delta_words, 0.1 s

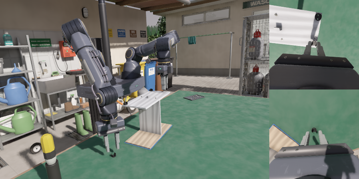R -122 393 659, 0 100 1, -91 0 -41, 32. L 147 212 925, 0 100 0, 50 0 86, 19. Base. Camera 436, -2 23 97, 100 7 0

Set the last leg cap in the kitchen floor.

R right 1 down 8 tipaway 0 L right 0 close 19 B500500500
